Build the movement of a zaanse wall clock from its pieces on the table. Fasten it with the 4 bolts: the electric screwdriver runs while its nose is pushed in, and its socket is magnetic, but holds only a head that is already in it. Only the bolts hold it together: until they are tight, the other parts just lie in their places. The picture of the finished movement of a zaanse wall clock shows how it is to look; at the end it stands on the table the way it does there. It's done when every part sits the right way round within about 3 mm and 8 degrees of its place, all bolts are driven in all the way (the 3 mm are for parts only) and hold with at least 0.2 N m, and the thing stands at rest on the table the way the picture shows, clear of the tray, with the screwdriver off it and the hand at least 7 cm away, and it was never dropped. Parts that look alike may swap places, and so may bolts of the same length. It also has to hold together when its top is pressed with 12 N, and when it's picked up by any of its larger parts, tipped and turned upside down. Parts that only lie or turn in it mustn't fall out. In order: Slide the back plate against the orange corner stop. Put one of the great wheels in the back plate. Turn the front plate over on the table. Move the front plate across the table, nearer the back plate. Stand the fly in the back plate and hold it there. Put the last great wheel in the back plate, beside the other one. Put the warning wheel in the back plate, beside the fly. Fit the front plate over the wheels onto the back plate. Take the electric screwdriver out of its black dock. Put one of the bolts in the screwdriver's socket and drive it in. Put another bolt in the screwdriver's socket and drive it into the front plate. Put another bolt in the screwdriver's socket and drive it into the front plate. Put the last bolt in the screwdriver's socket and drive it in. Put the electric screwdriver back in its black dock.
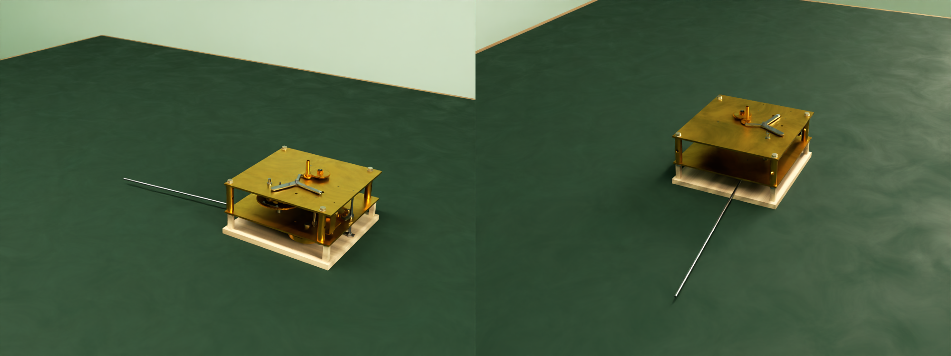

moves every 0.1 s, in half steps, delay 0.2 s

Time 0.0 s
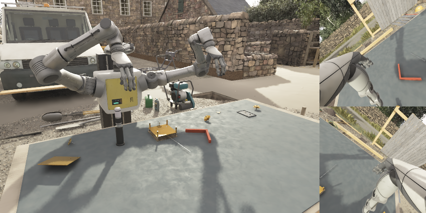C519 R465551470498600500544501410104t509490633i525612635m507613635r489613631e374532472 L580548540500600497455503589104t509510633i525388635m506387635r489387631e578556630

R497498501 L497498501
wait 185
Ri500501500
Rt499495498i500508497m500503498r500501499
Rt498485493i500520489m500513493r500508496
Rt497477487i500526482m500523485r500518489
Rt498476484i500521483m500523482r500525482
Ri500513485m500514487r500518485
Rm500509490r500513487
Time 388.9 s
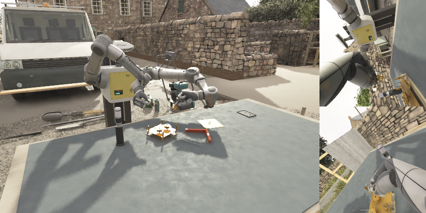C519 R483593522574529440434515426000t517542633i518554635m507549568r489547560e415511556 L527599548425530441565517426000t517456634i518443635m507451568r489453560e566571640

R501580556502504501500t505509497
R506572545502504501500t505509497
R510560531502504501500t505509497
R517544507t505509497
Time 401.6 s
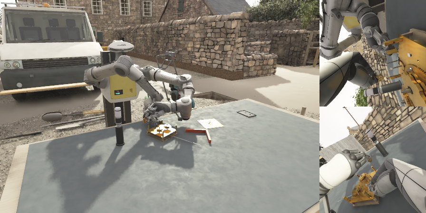C519 R494623529564530429425507434000t517542633i518554635m507549568r489547560e444541562 L481607516425530441566517427000t518456634i518443635m507451568r489453560e548579609

Rt505509497
Rt505509497
Rt505509497
Rt505509497
Rt505509497
Rt505509497
Rt505509497
Rt505509497
Rt505509497
Rt505509497
Rt505509497
Rt505509497
Rt505509497
Rt505509497 Lt501490496
Rt505509497 Lt501490496
Rt505509497 Lt501490496
Rt505509497 Lt501491497
Rt505509497
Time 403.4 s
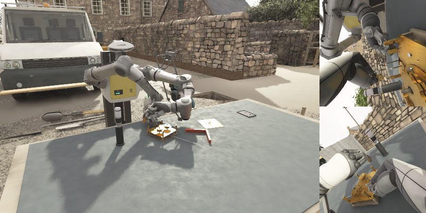C519 R494623529565530430425507434000t517542633i518554635m507549568r489547560e444541562 L481607516425530441566517427000t518456634i518443635m507451568r489453560e547579609

Rt505509497
Rt505509497 Lt501490497
Rt505509497 Lt501490497
Rt505509497
Rt505509498
Rt505509498 Lt501490496
Rt505509497 Lt501490496
Rt505509497 Lt501490496
Rt505509497 Lt501491497
Rt505508497
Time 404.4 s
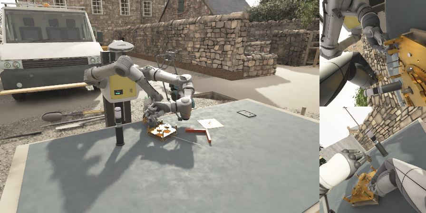C519 R494623529565530430425507434000t517542634i518554635m507549568r489547560e444541562 L481607516425530441566517427000t518456634i518443635m507451568r489453560e547579609

Rt505508497
Rt505508497 Lt501490497
Rt505509497
Rt505509497
Rt505509497 Lt501490496
Rt505509497 Lt501490496
Rt505509497 Lt501490496
Rt505509497 Lt501491497
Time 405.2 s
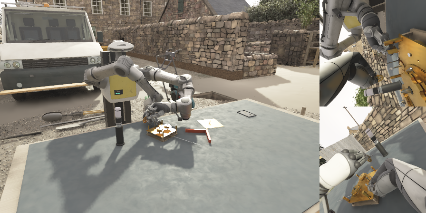C519 R494623529565530430425507434000t517542633i518554635m507549568r489547560e444541562 L481607516425530441566517427000t518456634i518443635m507451568r489453560e547579609

Rt505509497
Rt505509497
Rt505509497 Lt501490497
Rt505509497 Lt501490497
Rt505509497
Rt505509497
R497500501499500494500t505509497 Lt501490496
R497500501499500487500t505509497 Lt501490496
R497500501t505509497 Lt501490496
R497500501501500496500t505509498 Lt501491497
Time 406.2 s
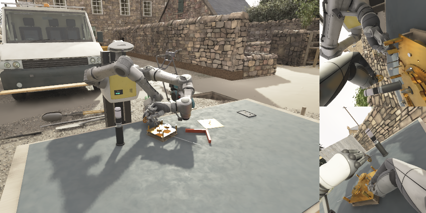C519 R494623529565528429425508434000t517542633i518554635m507549568r489547560e444542562 L481607516425530441566517427000t518456634i518443635m507451568r489453560e547579609

Rt505509498
Rt505509497
R497498501t505509497 Lt501490497
Rt505509497
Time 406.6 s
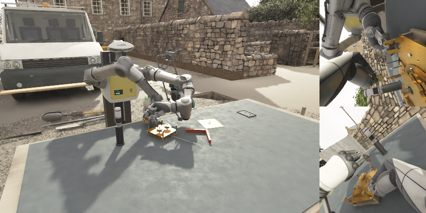C519 R494623529566525429426512434000t517542634i518554635m507549568r489547560e444543561 L481607516425530441566517427000t517456634i518443635m507451568r489453560e547579609

Rt505508497
R497500501t505508497 L496500502t501490496
R497504501t505509497 L496504502t501490496
R497504501t505509497 L497506501t501490496
Rt505509497 Lt501491497
Rt505509497
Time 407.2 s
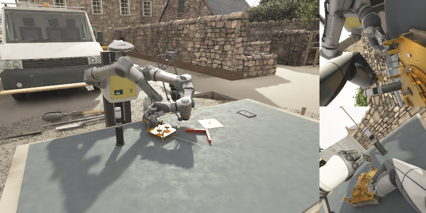C519 R494624529566526429426511434000t517542633i518554635m507549568r489547560e444543561 L481607516425530441566517427000t518456634i518443635m507451568r489453560e548579609

Rt505509497
Rt505509497 Lt501490497
Rt505509497 Lt501490497
Rt505509497
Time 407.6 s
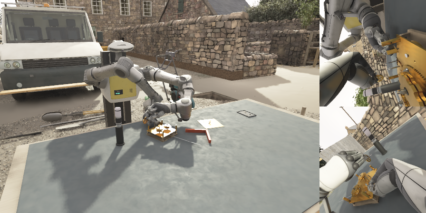C519 R494624529566526430426511434000t517542633i518554635m507549568r489547560e444543561 L481608516425530441566517427000t517456634i518443635m507451568r489453560e547580609

Rt505509497 Lt501490496
Rt505509497 Lt501490496
Rt505509497 Lt501490496
Rt505509497 Lt501490497
Rt505509497 Lt501490497
Rt505509497 Lt501490497
